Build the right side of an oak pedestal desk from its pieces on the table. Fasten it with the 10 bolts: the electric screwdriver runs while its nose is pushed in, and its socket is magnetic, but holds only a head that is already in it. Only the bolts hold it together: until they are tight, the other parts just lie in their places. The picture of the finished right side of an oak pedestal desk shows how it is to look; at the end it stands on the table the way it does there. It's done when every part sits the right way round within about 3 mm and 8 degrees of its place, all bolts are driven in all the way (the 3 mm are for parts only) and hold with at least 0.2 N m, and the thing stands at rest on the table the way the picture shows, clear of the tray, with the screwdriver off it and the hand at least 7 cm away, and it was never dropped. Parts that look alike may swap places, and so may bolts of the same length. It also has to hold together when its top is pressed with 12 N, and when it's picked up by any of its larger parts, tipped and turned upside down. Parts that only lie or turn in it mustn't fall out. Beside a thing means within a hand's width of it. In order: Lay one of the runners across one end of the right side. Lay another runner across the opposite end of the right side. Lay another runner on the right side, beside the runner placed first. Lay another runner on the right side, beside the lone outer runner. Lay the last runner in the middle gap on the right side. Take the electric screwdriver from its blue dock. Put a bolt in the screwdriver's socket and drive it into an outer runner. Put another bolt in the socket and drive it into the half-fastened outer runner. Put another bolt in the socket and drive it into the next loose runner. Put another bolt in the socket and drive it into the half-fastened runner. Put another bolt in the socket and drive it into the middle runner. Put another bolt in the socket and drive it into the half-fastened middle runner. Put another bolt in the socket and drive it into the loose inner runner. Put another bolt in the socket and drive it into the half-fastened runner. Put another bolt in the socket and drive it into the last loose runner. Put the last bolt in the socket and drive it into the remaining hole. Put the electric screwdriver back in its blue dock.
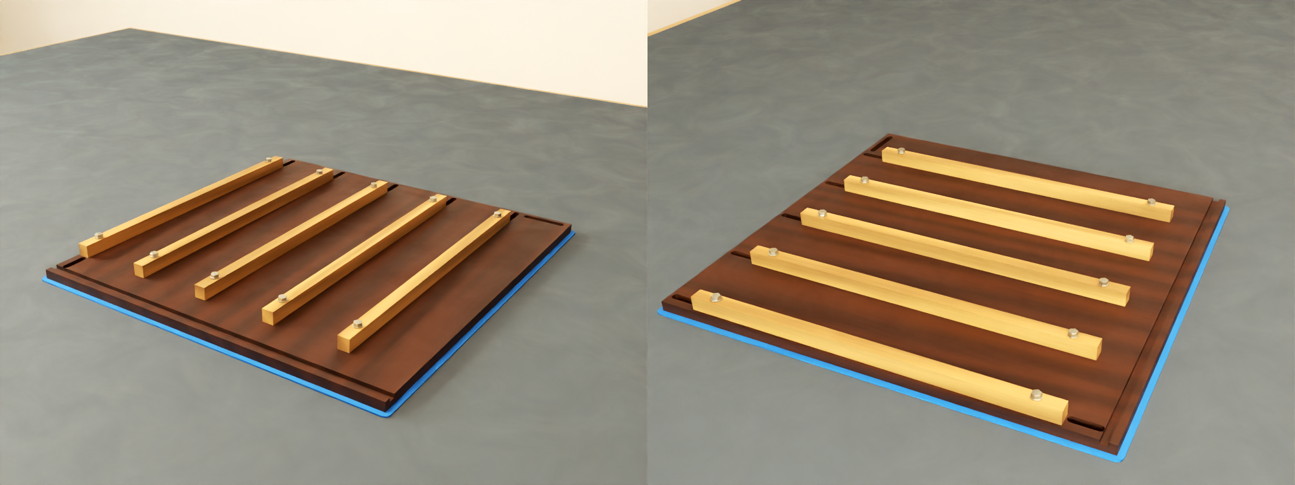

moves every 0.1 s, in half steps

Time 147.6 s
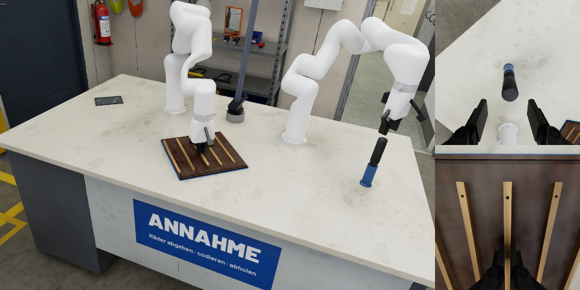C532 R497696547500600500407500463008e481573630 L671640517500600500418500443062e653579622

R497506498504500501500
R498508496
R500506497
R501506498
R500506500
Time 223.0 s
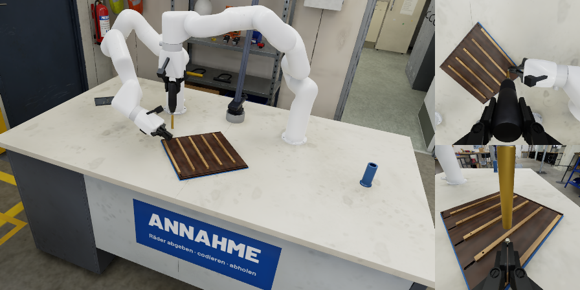C532 R461690563585542467464500407002e397594660 L465634563501600498405501532035e568579589

L498522499500478500500
L498520499500478500500
L500514500500484500500
L499506502500490500500
R500498500
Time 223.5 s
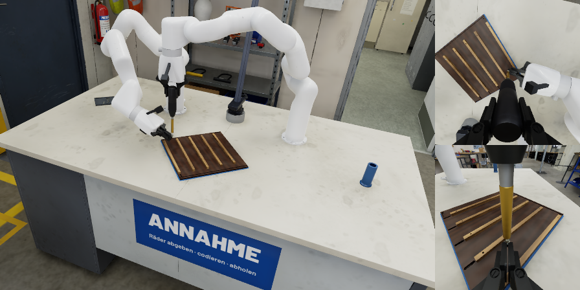C532 R461690563585542467464500407002e397594660 L465639563501600499401501517035e568579589

hold
hold
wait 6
L501500498
L500504497
L500508497
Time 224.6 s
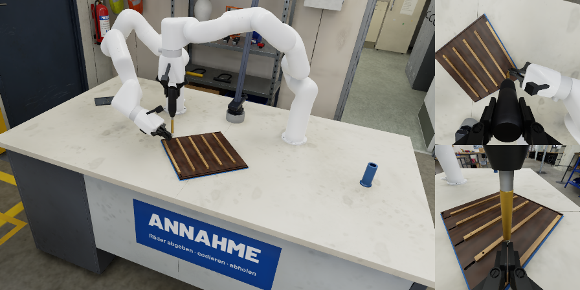C532 R461690563585542467464500407002e397594660 L465639563501600499401501517035e567579589

L498508499
L500504500500494500500
L500500500500482500500
hold
L500498500500506500500
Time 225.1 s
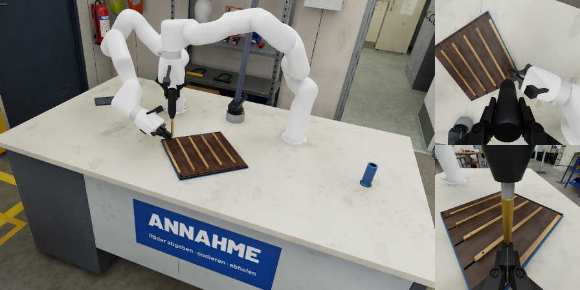C532 R461690563585542467464500407002e397594660 L465641562501600499400501509035e567579589

L500498500498524499500
L500498500498530499500e499498507
L500500500
L500500500499494502500
L500498500499482502500
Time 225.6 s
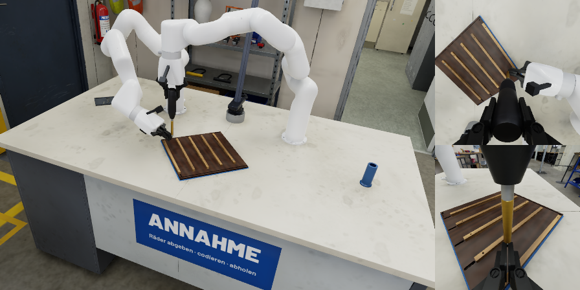C532 R461690563585542467464500407002e397594660 L465641563501600499403501522035e567579590

hold
hold
hold
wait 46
R500502500500500500514
R500502500500500500503
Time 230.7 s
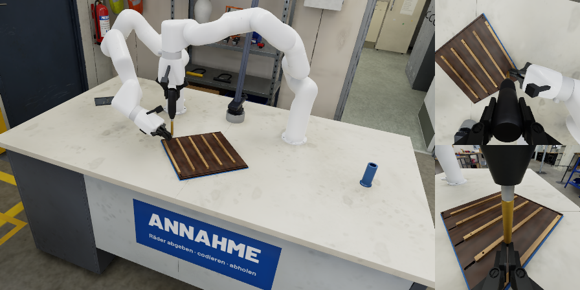C532 R461690564585542467464500407008e397594660 L465641562501600498402501517035e567579590

R497500500
R486492505
R470484512503502500500e519474518
R446478526514506498500
R435476541527512498500 L502498501
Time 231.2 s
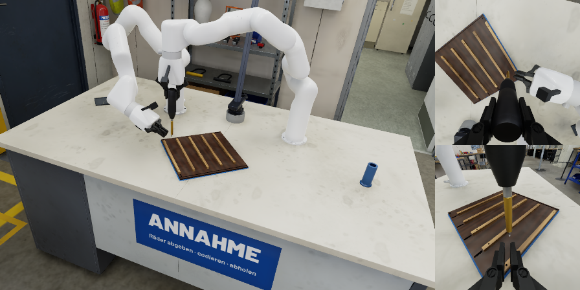C532 R455687567584543468462504407008e401589663 L465641563501600498402501517035e567579590

R435486548544524496500 L512500507
R453494550556530493500 L528502517500502500500
R459500549559534493500e579440490 L545502527500506500500
R459502546559538493500 L557502534500508500500
R459502549559540493500 L566504539500508500500
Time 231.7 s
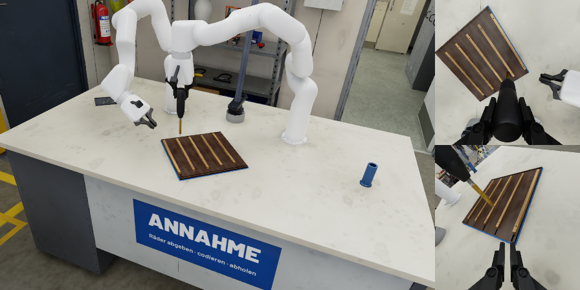C532 R440686581576556468438550439008e421573665 L475642569500600498402501521035e577572593

R459502549558542494500 L570506540501508498500
R462502549558542494500e593462459 L570506540501508498500
R465502548553544494500 L567506537500508500500
R460500548552546495500 L568504540500508500500
R461502550552548495500 L568504540501508498500
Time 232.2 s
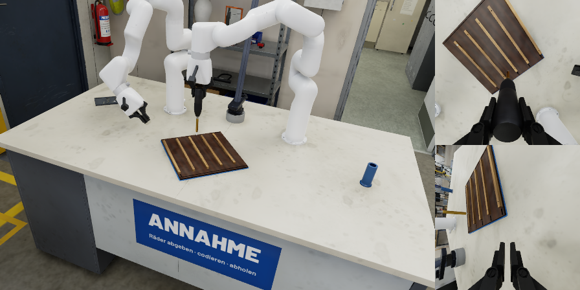C532 R431686592567567469428569493008e445564653 L491644578500600498404501528035e595565598

R459502549549550495500 L568504540501508498500
R459500546548552494500e560506453 L564506538500508500500
R460500545545552495500 L561506535498508499500
R459500546544554496500 L556504529498506499500
R457502548542556498500 L541502525500504500500
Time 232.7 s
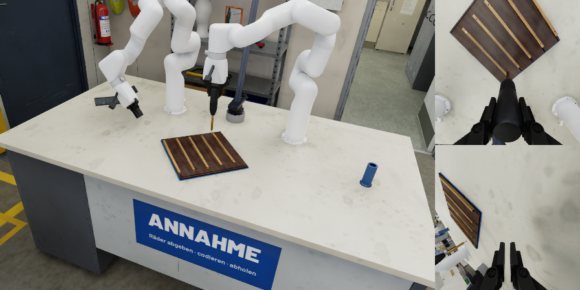C532 R419686607554579471447559561008e462566639 L510646589500600498406501535035e612563601

R455502548541556496500e527512468 L526502518
R458502551538558497500 L514500508501502498500
R456502549538560497500e519514469
R460500545535560497500
R457500548534564499500
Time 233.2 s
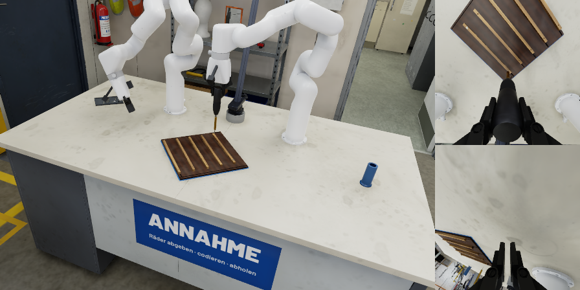C532 R407686620541587474494532595008e467570630 L512647590501600498407501536035e616563601

R460500548531564499500
R459502549528564499500e502516471
R460502548526564500500
R459502549526566500500
R459500546523566500500
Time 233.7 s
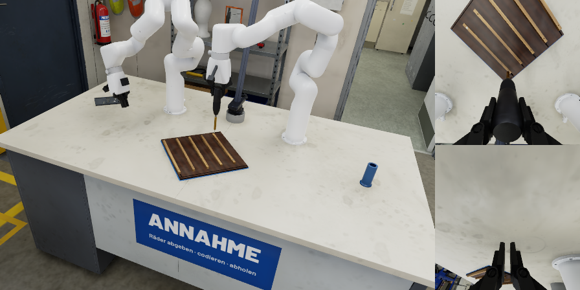C532 R396687633527593476551508586008e468574622 L512647590501600498407501536035e616563601

R459500546520566500500
R459502546519568502500
R459502546517570501500
R457502548514570501500
R456502549512568504500
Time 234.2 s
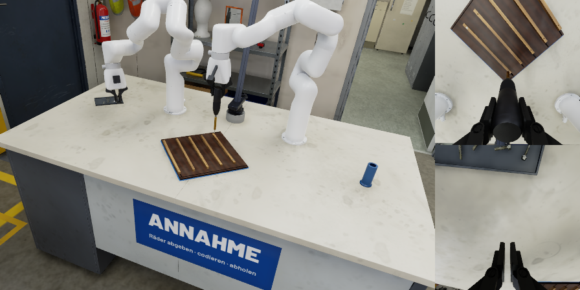C532 R385687645511597478592498538008e463579614 L512647590501600498407501536035e616563601

R458502551509570505500
R458500551508570503500
R456498549505572504500
R457498548503570505500
R459500549501570506500
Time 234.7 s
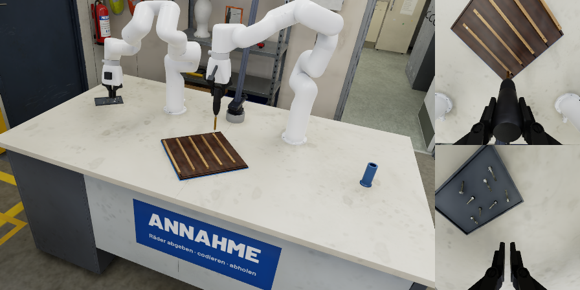C532 R375687657496598481598500480008e454582610 L512647590501600498407501536035e616563601

R459502549498570506500
R459502549495572506500
R459500546495570506500
R461500543492564507500
R464504540492558507500
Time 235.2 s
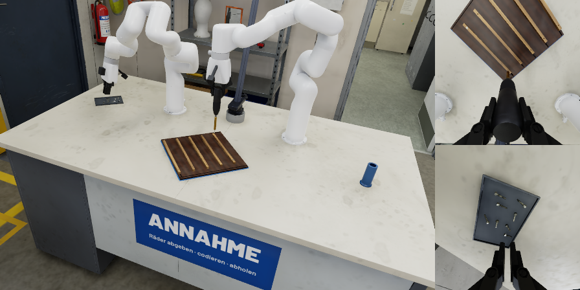C532 R363688671479597485562501422008e443584611 L512647590501600498407501536035e616563601

R473520532493544505500
R481538521495528503500
R494540508498514503500
R497530500
R501518498
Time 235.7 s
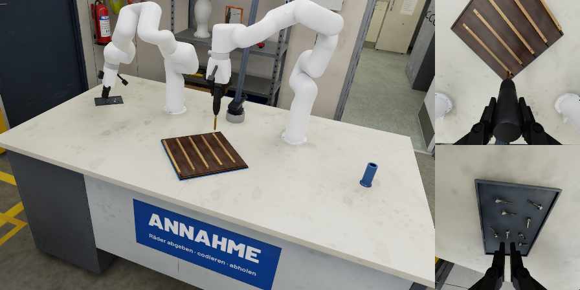C532 R360696674474595486546500411008e434585613 L512647590501600498407501536035e616563601

R502506501500500500500
R501502498
hold
hold
hold
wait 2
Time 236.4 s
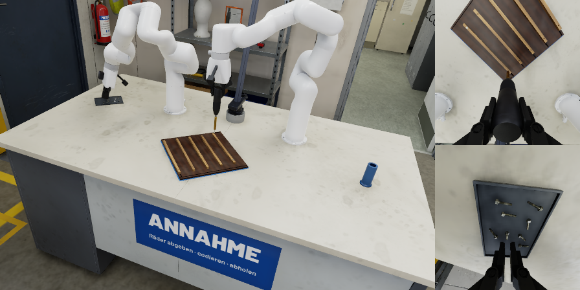C532 R360696674474596486546500411008e433585613 L512647590501600498407501536035e616563601

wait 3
L500500500
L500504503
L499506504
L500508503
L500508500
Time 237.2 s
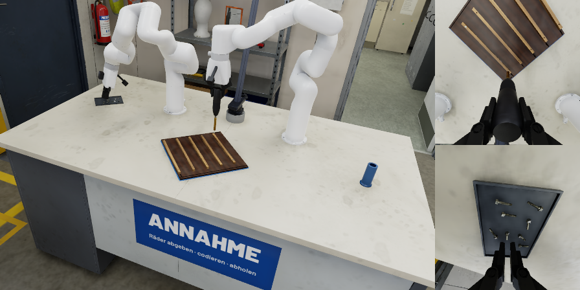C532 R360696674474596486546500411008e433585613 L512648591501600498407501536035e615563601

L501508498
L500504500
hold
L500500500
L500500500
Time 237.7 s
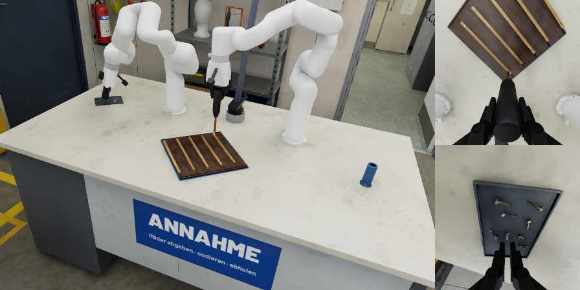C532 R360696674474596486546500411008e433585613 L512650591501600498407501536035e615563601

hold
L500500500
hold
L500500500
L500500500
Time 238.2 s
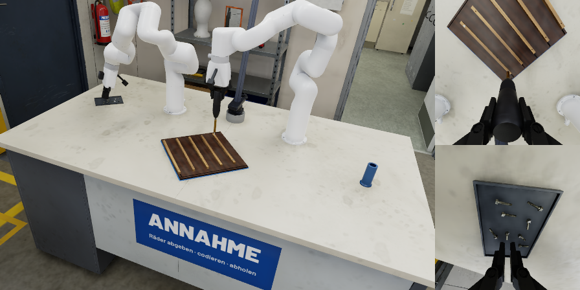C532 R360696674474596486546500411008e433585613 L512650591501600498407501536035e615563601

L500504500
L500506500
L500506500
L500504500
hold
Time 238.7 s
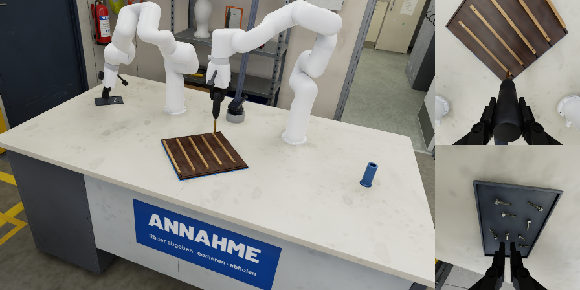C532 R360696674474596486546500411008e433585613 L512652591501600498407501536035e615563601

L500502500
hold
L500500500
L500502500
hold
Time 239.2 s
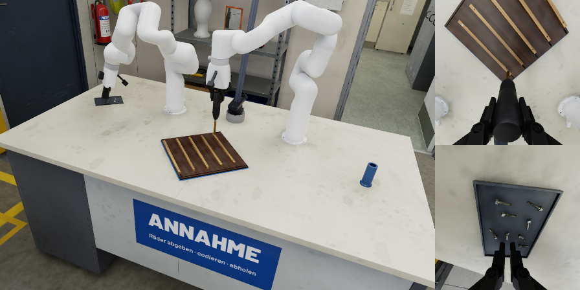C532 R360696674474596486546500411008e433585613 L512653591501600498407501536035e614563601

L500498500
hold
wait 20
R500504500
R500512500 L503498500
R500516500 L502498501
